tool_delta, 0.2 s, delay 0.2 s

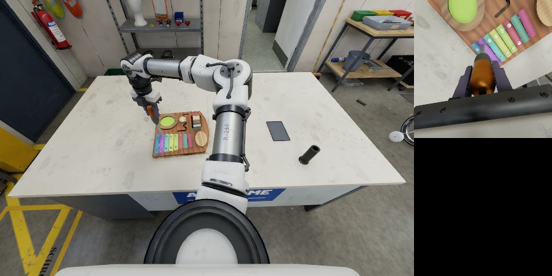R -246 481 517, 1 100 0, 94 -1 -34, 34. Base. Head 0 52. Camera 683, 0 79 62, 100 0 0

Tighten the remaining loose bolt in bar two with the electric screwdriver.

R498501500500500500466 B500500500 E500500
